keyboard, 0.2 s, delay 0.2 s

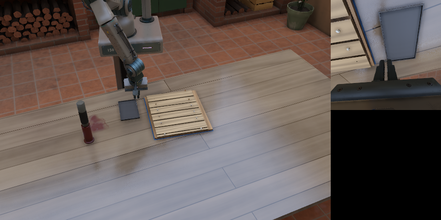R -152 1033 1272, -5 96 26, -99 -1 -14, 6. Base. Camera 1097, 0 66 75, 100 0 0

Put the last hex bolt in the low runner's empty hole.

> d12 f1 w5 k6 e2 x3
